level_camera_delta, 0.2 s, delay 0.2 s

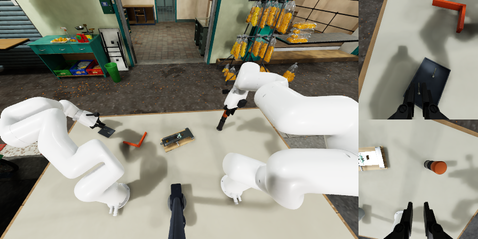R 308 514 507, 0 100 -1, 93 0 36, 21. L -619 746 584, 58 81 4, 7 0 -100, 13. Camera 805, 0 76 65, 100 0 0

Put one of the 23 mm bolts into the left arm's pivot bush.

R500500500 L499509500500501500500
